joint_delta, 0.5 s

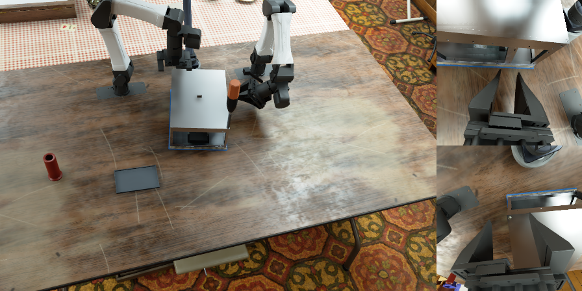R joints 66 -12 112 80 90 75, 105 -95 897, 1 0 -100, 14 99 0, 75. L joints 7 7 131 59 45 67, 241 128 833, -28 -68 -68, -92 38 0, 32. Camera 1401 -410 2071, -58 25 -78, 29 95 9

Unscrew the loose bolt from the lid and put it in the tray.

R500500500500500500491
